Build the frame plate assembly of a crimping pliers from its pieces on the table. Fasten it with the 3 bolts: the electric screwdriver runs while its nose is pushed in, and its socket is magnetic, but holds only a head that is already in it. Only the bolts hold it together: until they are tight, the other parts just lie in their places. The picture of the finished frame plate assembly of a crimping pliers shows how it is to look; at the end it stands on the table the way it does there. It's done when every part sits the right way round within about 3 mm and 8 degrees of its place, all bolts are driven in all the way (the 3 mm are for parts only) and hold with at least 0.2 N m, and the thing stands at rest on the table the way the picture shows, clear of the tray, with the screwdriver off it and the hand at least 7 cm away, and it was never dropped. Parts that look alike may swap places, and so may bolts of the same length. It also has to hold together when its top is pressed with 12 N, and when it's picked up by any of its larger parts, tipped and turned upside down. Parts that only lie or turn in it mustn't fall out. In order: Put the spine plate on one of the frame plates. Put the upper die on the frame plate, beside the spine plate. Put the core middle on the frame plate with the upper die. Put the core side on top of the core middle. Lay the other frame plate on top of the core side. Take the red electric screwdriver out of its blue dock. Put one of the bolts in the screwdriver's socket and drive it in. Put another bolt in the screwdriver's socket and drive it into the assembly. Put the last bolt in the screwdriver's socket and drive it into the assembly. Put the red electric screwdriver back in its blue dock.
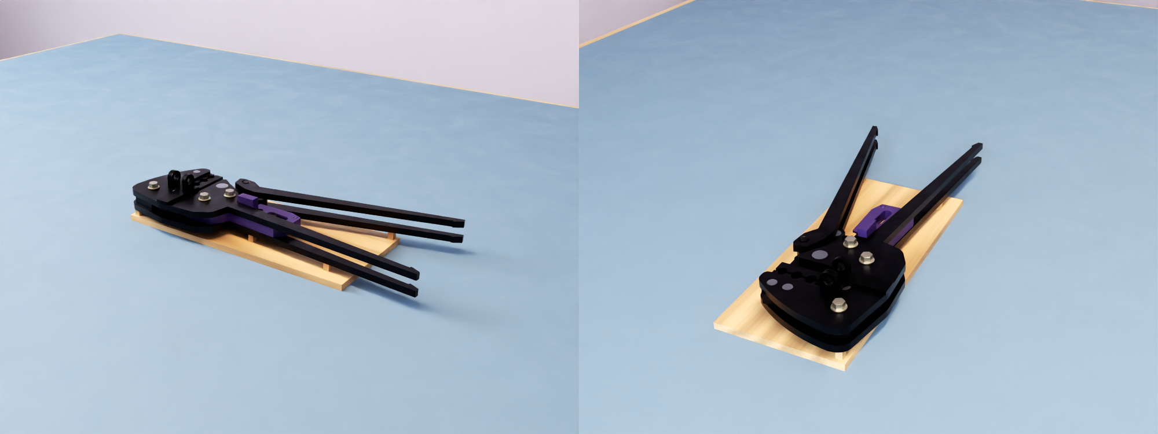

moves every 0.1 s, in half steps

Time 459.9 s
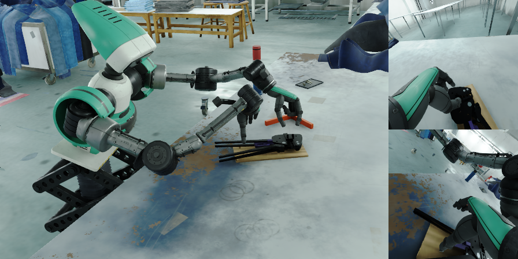C526 R528658578498599514509487599096t515490624i521599625m504603625r488603622l472603603e459649522 L568653576502590457400501498019t515477624i515429626m506457574r490460566l478461560e499638665

R489466507479518475500t500505501m500495500r500496500l500496502e487490470 L510462533
R489460511474522467500t500505500m500495500r500496500l500497502 L517462558
R489462511471520458500t500503501i500499500m499500500r500496500 L520466573
R487468511471518454500t500511502i500493501m500499500 L520470575
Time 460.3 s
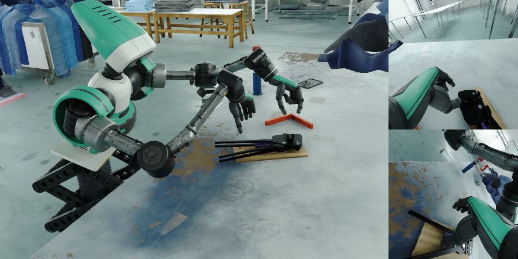C526 R527651579522597494522501598086t515496625i521597626m504598625r488599622l472598606e457647516 L571645586502590457400501498019t515477624i515429626m506457574r490460566l478461560e499636671

R485472508471516450500t500521501i500489501m500496500 L519474567
R485476508472512448500t501528500i500486501m500492500 L516478554e494486532
R485482508474506447500 L511482542
R485486508476498445500t499482498i500510499m500502500 L507486529
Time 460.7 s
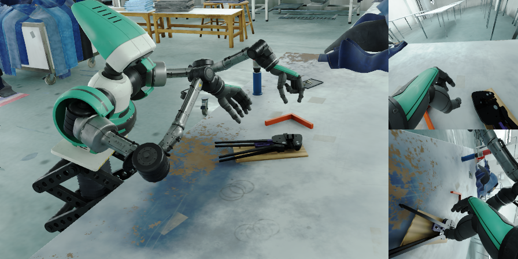C526 R525646580550582474533510594055t516519626i521584627m504593625r488598622l472598606e453646511 L575641597502590457400501498019t515477624i515429626m506457574r490460566l478461560e497633677

R483494508478492445500 L504494515
R485500506480486445500
R488506503480480447500i500504499
R488508501482474450500
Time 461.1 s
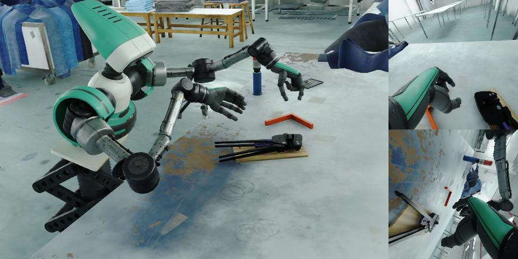C526 R523643581583546469529512595084t515498625i521596626m504596625r488598622l472598606e445651504 L576640600502590457400501498019t515477624i515429626m506457574r490460566l478461560e497633678

R488512501485468454500
R488518501488466462500
R492522499491468471500
R494526497495470477500
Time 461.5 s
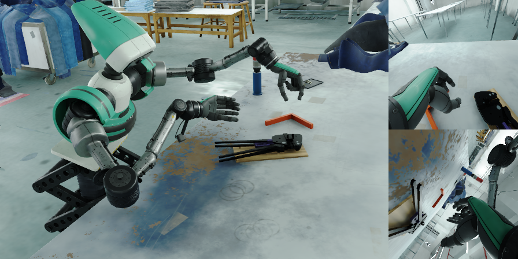C526 R521646582598518487510515598085t515497624i521597625m504597625r488598622l472598606e432655495 L575640600502590457400501498019t515477624i515429626m506457574r490460566l478461560e497633678

R496526498496474483500
R498520500497480490500
R500510500499490494500
hold
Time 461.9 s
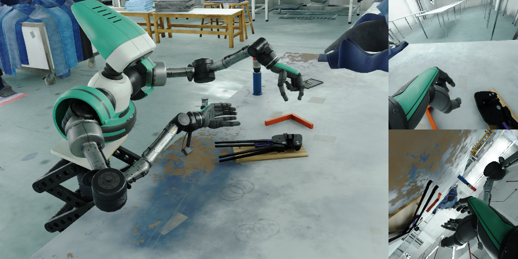C526 R521650582600509501497517599085t515497624i521597625m504597625r488598622l472598606e425653491 L575640600502590457400501498019t515477624i515429626m506457574r490460566l478461560e497633678

hold
hold
hold
R498496502 L498494500
R498482502e498480500 L496480500e497500488
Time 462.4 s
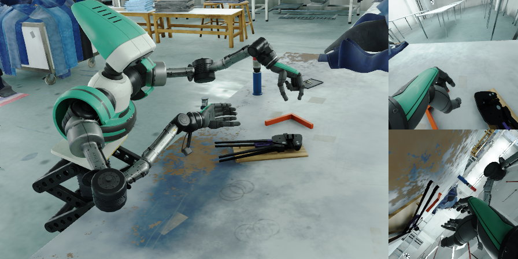C526 R521650582600509501497517599085t515497624i521597625m504597625r488598622l472598606e425653491 L575639600502590457400501498019t515477624i515429626m506457574r490460566l478461560e497633678

R496464502500500498500e492460503 L496460500498500498500e490490479
R496446502e485440506 L494444501e483470474
R496442502e481430510 L494438501e479454471
R498440500e481420512 L498438500e475444469
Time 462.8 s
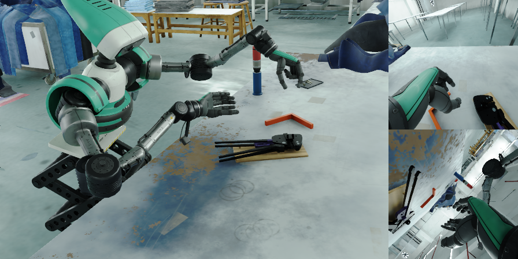C526 R520637582600508501498517599085t515497624i521597625m504597625r488598622l472598606e424642492 L574626600503590456400502498019t515477624i515429626m506457574r490460566l478461560e495628673

R500442500e478418514 L502444500e471440469
R502444500e476420515 L502450500e469440468
R502454500e476428517 L502456500e468446466
R500466500500500502500e476440517 L500468500500498500500e470456466
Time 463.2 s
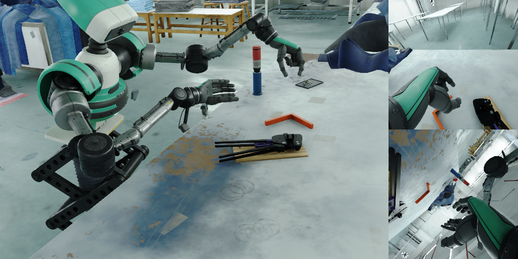C526 R521626582600508501498517599085t515497624i521597625m504597625r488598622l472598606e421626493 L575616600502590456400501498019t515477624i515429626m506457574r490460566l478461560e491616667

R502482500e480460516 L500486498e473474469
R502498498500500502500 L502502498500500500500e481492474
hold
hold
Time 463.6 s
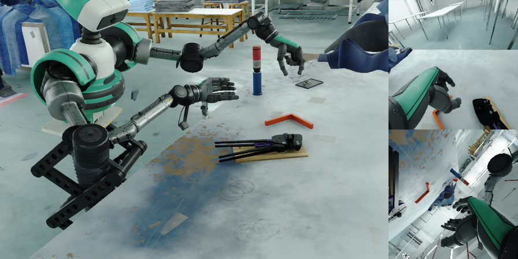C526 R521626582600509501497517599085t515497624i521597625m504597625r488598622l472598606e419621495 L575616600502590456400501498019t515477624i515429626m506457574r490460566l478461560e487613663

L502498500
hold
hold
R498496502 B500501500
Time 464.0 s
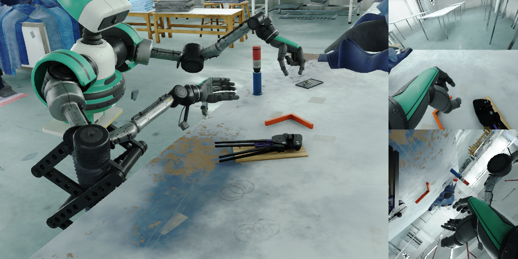C526 R521626582600509501497517599085t515497624i521597625m504597625r488598622l472598606e419621495 L575616600502590456400501497019t515477624i515429626m506457574r490460566l478461560e487614663

B499504500
B499511500
B498518500
L499498506500500500500 B497525500
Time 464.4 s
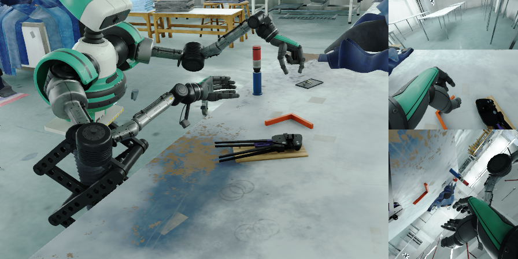C526 R522626587600509501497516599085t515497624i521597625m504597625r488598622l472598606e420621499 L576616605502590456400501497019t515477624i515429626m506457574r490460566l478461560e488614667

B497531500
B496537500
B495542501
B495547501
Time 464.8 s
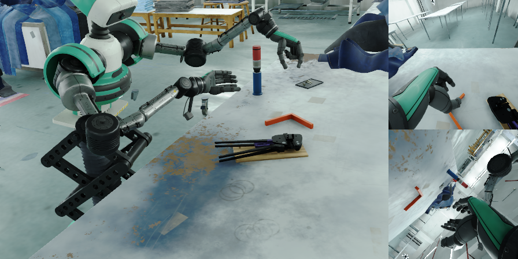C526 R525626604600509502497516599085t515497624i521597625m504597625r488598622l472598606e422621514 L579616622502590457400501497019t515477624i515429626m506457574r490460566l478461560e491614682

B495552500
B494557500
B493560500
L500498504 B493562501
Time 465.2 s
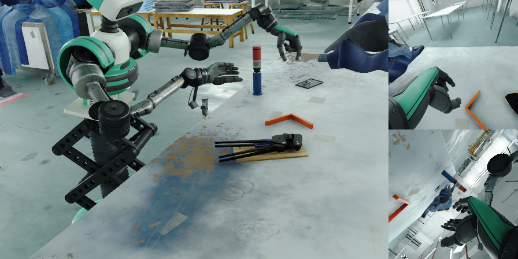C526 R529626628600509501497517599085t515497624i521597625m504597625r488598622l472598606e427621538 L583616646502590456400501497019t515477624i515429626m506457574r490460566l478461560e495614706

B493564501
B493565500
B493565500
B493565501
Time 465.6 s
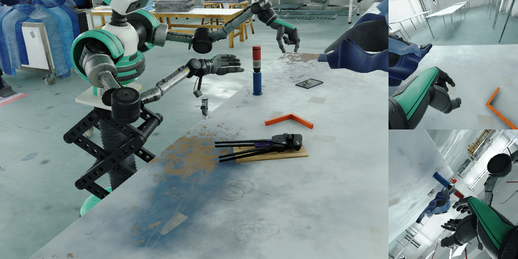C526 R534626656600509502497517599085t515497624i521597625m504597625r488598622l472598606e431621565 L588616674502590456400501497019t515477624i515429626m506457574r490460566l478461560e499614733

B493564501
B494562500
B494559500
B494556500
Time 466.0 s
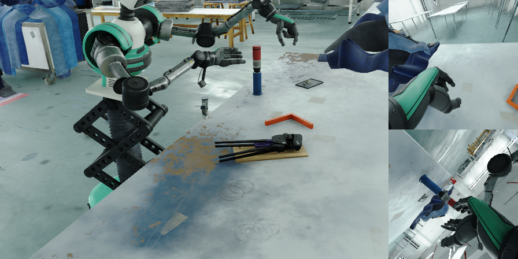C526 R538626682600509502497517599085t515497624i521597625m504597625r488598622l472598606e436621591 L593616700502590456400501497019t515477624i515429626m506457574r490460566l478461560e504614759

B494551501
B495547501
B496542500
B496536500
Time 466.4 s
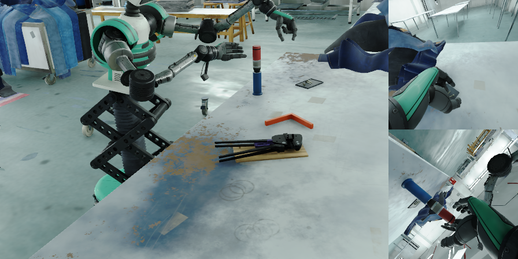C526 R542626701600509502497517599085t515497624i521597625m504597625r488598622l472598606e440621612 L596616720502590456400501497019t515477624i515429626m506457574r490460566l478461560e507614780

B497529500
B497523500
B498517500
B499510500
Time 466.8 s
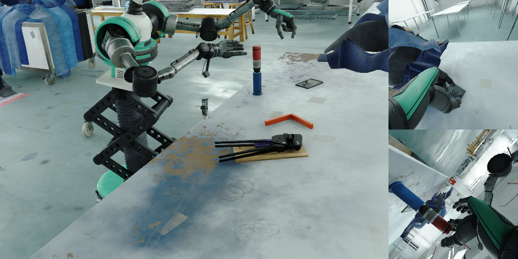C526 R543625710600509502497517599085t515497624i521597625m504597625r488598622l472598606e441621622 L597615729502590456400501497019t515477624i515429626m506457574r490460566l478461560e509614790

hold
hold
hold
hold
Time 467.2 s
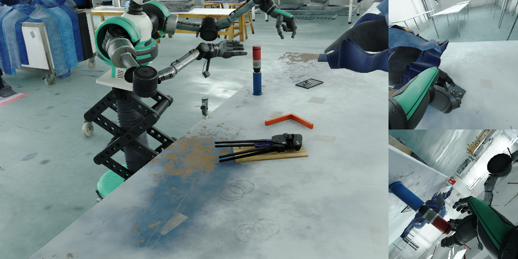C526 R543626710600509502497517599085t515497624i521597625m504597625r488598622l472598606e442621623 L597616728502590457400501497019t515477624i515429626m506457574r490460566l478461560e509614791

hold
hold
hold
hold
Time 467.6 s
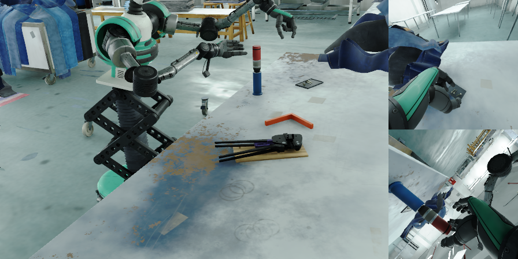C526 R543626710600509502497517599085t515497624i521597625m504597625r488598622l472598606e442621623 L597616728502590456400501497019t515477624i515429626m506457574r490460566l478461560e509614791

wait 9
R500500500
R504512496
R511528491
R516544486
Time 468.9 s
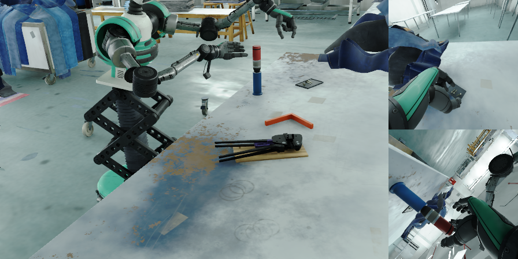C526 R544628709600509502497517599085t515497624i521597625m504597625r488598622l472598606e441622623 L597615729502590456400501497019t515477624i515429626m506457574r490460566l478461560e509614791

R518552484
R516548486
R513538491
R507520495
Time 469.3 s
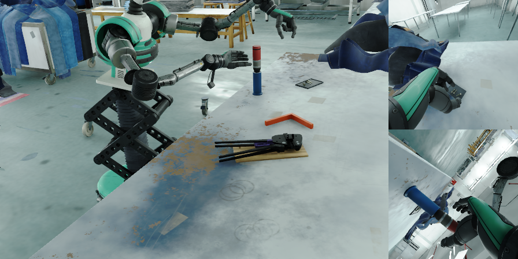C526 R548638707600509502497517599085t515497624i521597625m504597625r488598622l472598606e441625624 L597616728502590456400501497019t515477624i515429626m506457574r490460566l478461560e509614791

R502508498500502500500
hold
hold
hold
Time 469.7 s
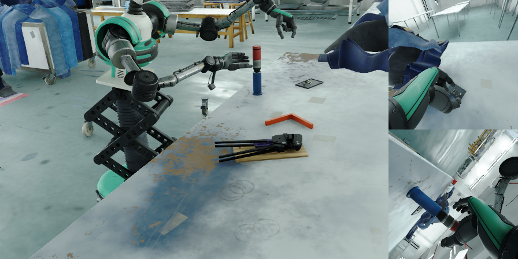C526 R548639706600509501497517599085t515497624i521597625m504597625r488598622l472598606e440626625 L597616728502590456400501497019t515477624i515429626m506457574r490460566l478461560e509614791

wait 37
R502500500
R515500506
R531502510
R545502513
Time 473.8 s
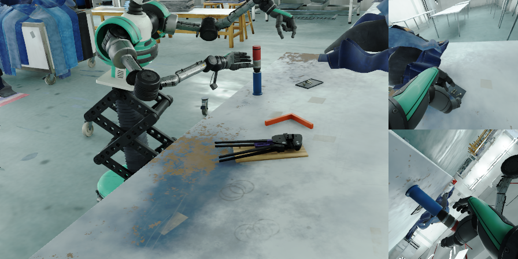C526 R552639707600509501497517599085t515497624i521597625m504597625r488598622l472598606e443626626 L597615728502590456400501497019t515477624i515429626m506457574r490460566l478461560e509614791

R553504514
R555504510
R554504506
R548502503
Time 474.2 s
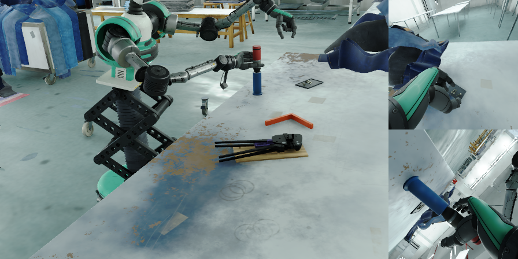C526 R563641710600509501498517599085t515497624i521597625m504597625r488598622l472598606e452623631 L597616729502590456400501497019t515477624i515429626m506457574r490460566l478461560e509614791

R540500503
R532500502
R524500501
R518500500
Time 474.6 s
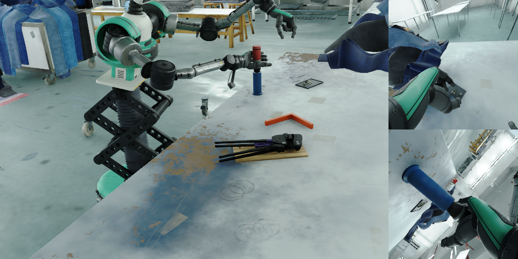C526 R571641710600509501497517599085t515497624i521597625m504597625r488598622l472598606e458620635 L597616729502590456400501497019t515477624i515429626m506457574r490460566l478461560e509614791

R512500499
hold
hold
hold
hold
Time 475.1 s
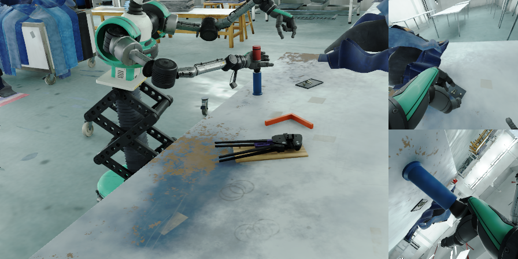C526 R572641710600509501497517599085t515497624i521597625m504597625r488598622l472598606e459619635 L597616729502590456400501497019t515477624i515429626m506457574r490460566l478461560e509614791

hold
Rt501501500i500495501
Rt506515501i501473496m500488499r500493500l500499501
Rt513538497i500445471m501455480r500466493l502481505
Rt516551488i499452447m501445453r502441464l506450495
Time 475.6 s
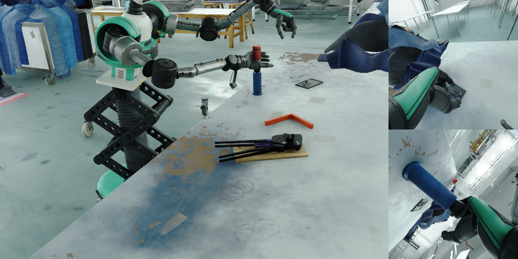C526 R572641710600509501497517599022t524521625i521552610m505565616r488575619l473585610e459619635 L597616729502590456400501497019t515477624i515429626m506457574r490460566l478461560e509614791

Rt513549481i499477448m501462447r502450442l507440466
Rt506530484i500498467m500487463r502478449l504462446
Rt502516489i500503482m500498484r501498472l500491455
Rt501507494i500504483m500500486r500502482l499503479
